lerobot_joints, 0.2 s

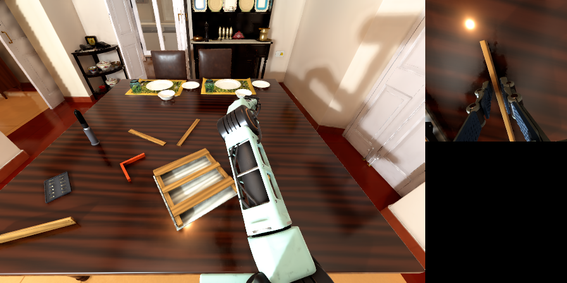R joints -14 69 -43 55 43 69 130, 689 -47 43, 0 -1 -100, 46 -89 0, 19. Torso joints 304. Base. Camera 4 135 689, 75 -1 -66, -1 -100 0
{"j1.pos": -14.1, "j2.pos": 69.2, "j3.pos": -43.1, "j4.pos": 54.8, "j5.pos": 42.7, "j6.pos": 69.3, "j7.pos": 130.0, "grip.pos": 14, "t1.pos": 304.0, "forward.pos": 0.0, "left.pos": 0.0, "turn_left.pos": 0.0}

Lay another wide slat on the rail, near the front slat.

{"j1.pos": -13.0, "j2.pos": 70.0, "j3.pos": -42.9, "j4.pos": 53.3, "j5.pos": 42.8, "j6.pos": 69.7, "j7.pos": 130.0, "grip.pos": 13, "t1.pos": 304.0, "forward.pos": 0.0, "left.pos": 0.0, "turn_left.pos": 0.0}
